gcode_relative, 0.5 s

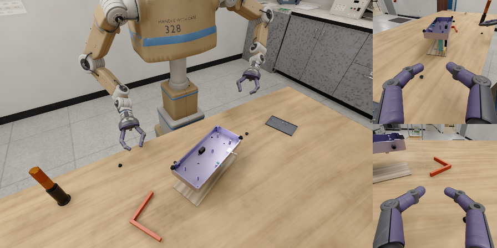R 333 -392 104, 94 -12 -31, -13 -99 0, 33, tips 0 -25 146, 0 24 147. L 338 221 191, 55 -78 -31, -82 -57 0, 39, tips 0 28 146, 0 -28 147. Base. Camera 911 -445 717, -65 35 -68, 49 87 -2

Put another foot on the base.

T1 G91 G1 X-32.7 Y-65.5 Z-33.7 A-0.2 B0.0 C-6.2 S32.9
T2 G91 G1 X-0.1 Y-0.4 Z0.1
